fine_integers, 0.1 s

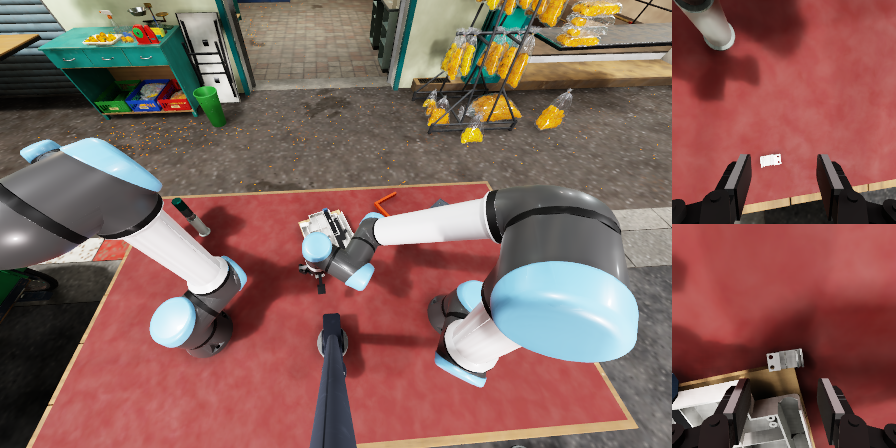R 234 35 73, 17 3 -98, -8 100 1, 51. L 417 705 189, -17 -19 -97, -98 7 16, 50. Camera -89 -5 852, 56 -4 -83, -6 -100 0
23384,3529,7293,-1195,29646,312,5083,41679,70536,18940,19772,-20939,309,4985

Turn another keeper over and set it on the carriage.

22882,3498,7286,-2890,29430,325,5223,41682,70534,18947,19763,-20952,306,4984
